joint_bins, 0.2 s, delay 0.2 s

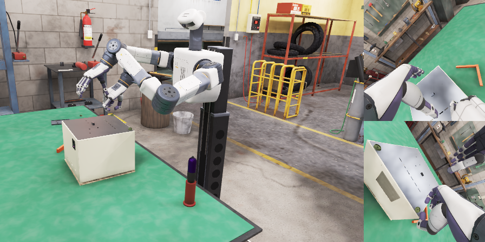R joints 99 13 -101 108 54 -77 72, 521 52 223, 14 -19 -97, 90 43 4, 13, tips 17 27 107, 17 67 108, 6 43 74, -10 40 66, -22 39 59. L joints 75 26 -50 98 45 -103 50, 614 117 333, 0 0 -100, -100 0 0, 96, tips 15 12 123, 21 -106 124, 4 -106 125, -13 -107 122, -28 -104 102. Torso joints 682. Base. Camera 836 1414 655, -43 -84 -32, -90 44 5

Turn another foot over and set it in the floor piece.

127 139 127 136 127 119 143 36 128 128 128 128 128 128 128 128 128 128 128 128 128 128 128 128 128 128 127 128 128 128 255 128 128 128 128 128 128 128 128 128 128 128 128 128 128 128 128 128 128 128
